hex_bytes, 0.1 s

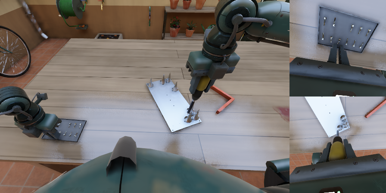R 173 284 284, 1 100 1, 99 -1 13, 35. L -350 468 213, 0 100 -1, 100 0 -8, 7. Base. Camera 494, 0 75 66, 100 0 0

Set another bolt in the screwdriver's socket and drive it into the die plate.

800800800800800800FE0800800800800800800EBB800800800
